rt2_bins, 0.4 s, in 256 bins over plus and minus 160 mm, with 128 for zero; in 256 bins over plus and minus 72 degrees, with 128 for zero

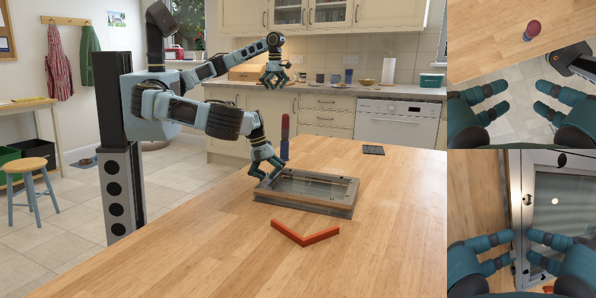R 463 -113 34, 29 -13 -95, 86 -39 32, 15, tips 19 -16 108, 19 15 109, -19 15 109, -19 -16 108. L 514 325 301, 0 0 -100, -76 -64 0, 35, tips 19 26 110, 19 -25 110, -19 -25 110, -19 25 110. Base. Camera 345 -1257 485, -4 96 -28, 100 4 -1

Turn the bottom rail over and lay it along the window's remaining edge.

0 128 128 128 128 128 128 226 128 124 130 128 136 134 128 136 134 128 121 132 128 128 128 128 128 128 175 128 128 128 128 128 128 128 128 128 128 128 128 128 128 128
